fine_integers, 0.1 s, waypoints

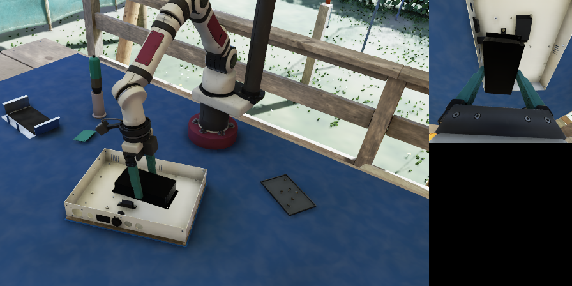R 428 71 119, -5 13 -99, -96 -27 1, 69. Camera 969 546 768, -71 -39 -58, -54 84 9
42821,7078,11880,-24326,18541,1807,6860

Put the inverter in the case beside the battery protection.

40122,509,11308,-24762,17984,1899,5859
